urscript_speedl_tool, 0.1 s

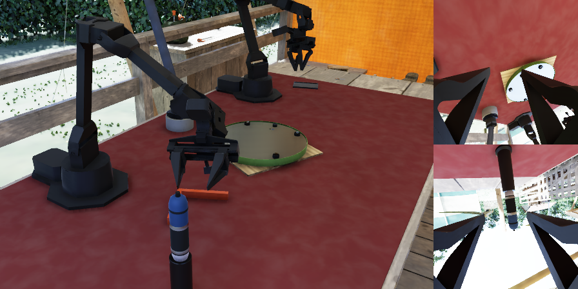R -44 416 703, -19 28 -94, 97 -9 -22, 59. L 301 399 1505, -8 94 -34, 31 -30 -90, 44. Camera 589, 0 43 90, 100 0 0

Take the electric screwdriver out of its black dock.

speedl(in_tool([-0.068, 0.011, 0.173, -0.27, -0.39, -0.28]), a=5) # right
rq_move(39) # right
speedl(in_tool([0.000, 0.000, 0.000, 0.00, 0.00, 0.00]), a=5) # left
rq_move(85) # left
